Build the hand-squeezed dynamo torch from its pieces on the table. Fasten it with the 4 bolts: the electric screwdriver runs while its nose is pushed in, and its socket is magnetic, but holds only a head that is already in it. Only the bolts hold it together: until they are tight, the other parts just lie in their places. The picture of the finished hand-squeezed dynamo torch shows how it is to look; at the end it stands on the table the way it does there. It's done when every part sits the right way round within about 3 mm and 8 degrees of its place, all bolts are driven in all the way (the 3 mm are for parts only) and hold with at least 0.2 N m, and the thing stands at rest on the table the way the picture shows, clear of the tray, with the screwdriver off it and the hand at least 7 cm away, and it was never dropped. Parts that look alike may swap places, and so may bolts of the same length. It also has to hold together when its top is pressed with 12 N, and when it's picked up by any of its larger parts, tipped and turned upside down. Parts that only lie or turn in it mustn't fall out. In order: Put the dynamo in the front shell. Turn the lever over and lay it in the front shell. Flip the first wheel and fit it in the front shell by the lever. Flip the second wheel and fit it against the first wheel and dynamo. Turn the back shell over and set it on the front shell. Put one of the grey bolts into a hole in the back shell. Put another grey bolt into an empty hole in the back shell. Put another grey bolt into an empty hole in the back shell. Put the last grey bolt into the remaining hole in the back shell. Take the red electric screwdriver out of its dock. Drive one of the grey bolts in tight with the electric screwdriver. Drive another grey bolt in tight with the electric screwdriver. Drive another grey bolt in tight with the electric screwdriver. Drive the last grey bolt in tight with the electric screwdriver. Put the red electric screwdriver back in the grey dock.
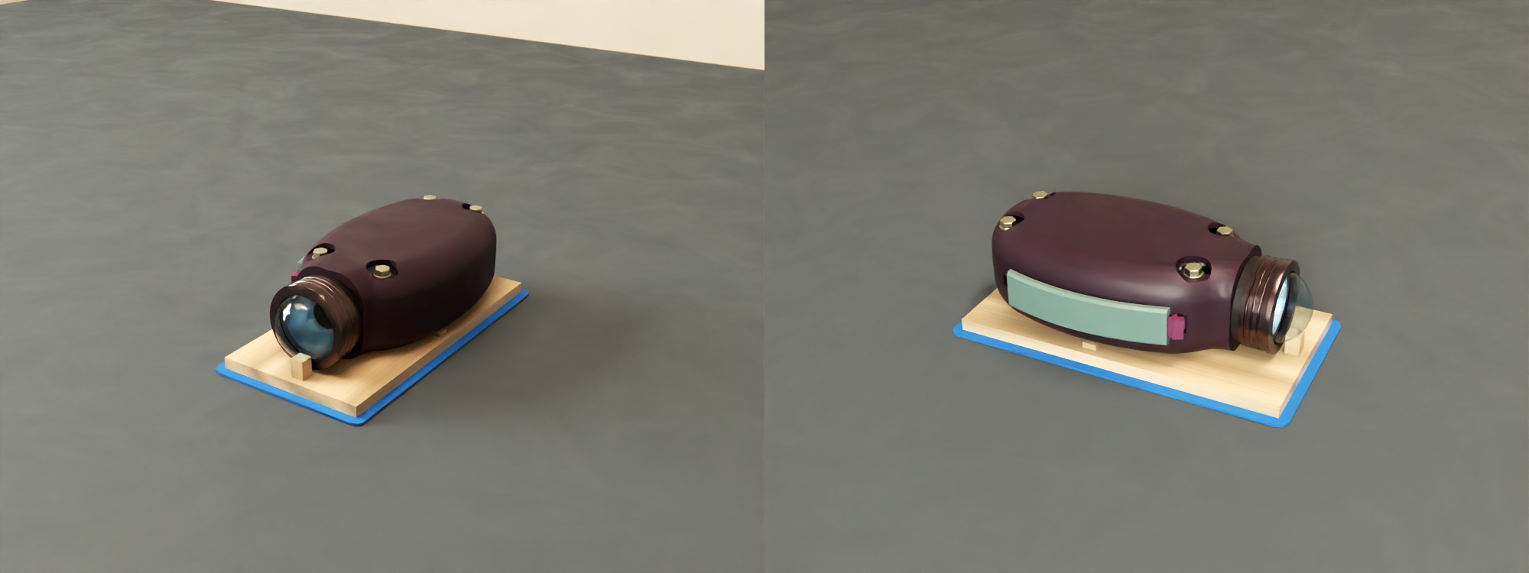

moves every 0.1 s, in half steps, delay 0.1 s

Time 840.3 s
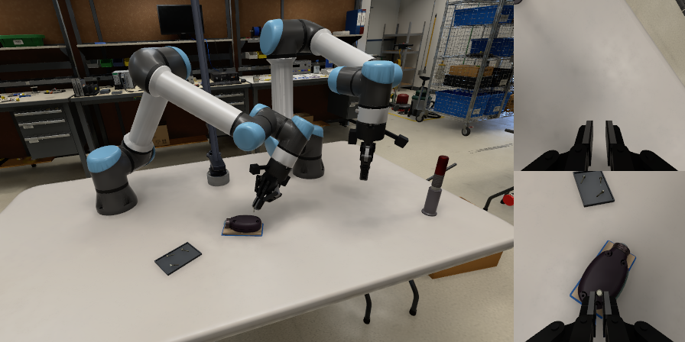C525 R496621446449583478453494588006 L574590435501600500460500408014

R513520509490498497500
R506516505
R504512502498500499500
hold
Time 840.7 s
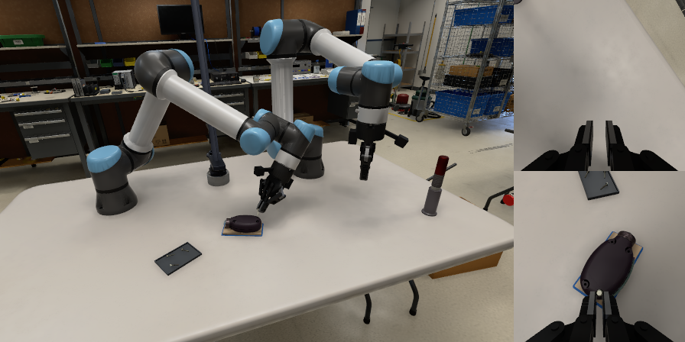C525 R498625447450582474453499588006 L574590435500600500460500408014

hold
hold
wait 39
R500504500
R499506502499500497500
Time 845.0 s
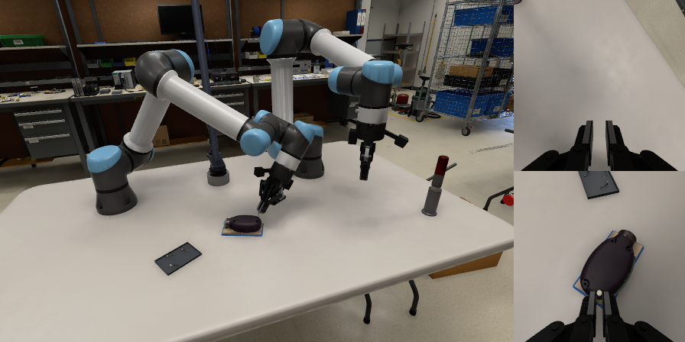C525 R498625447450582474453499588006 L574590435500600500460500408014

R499508502
R500506500
R498508499
hold
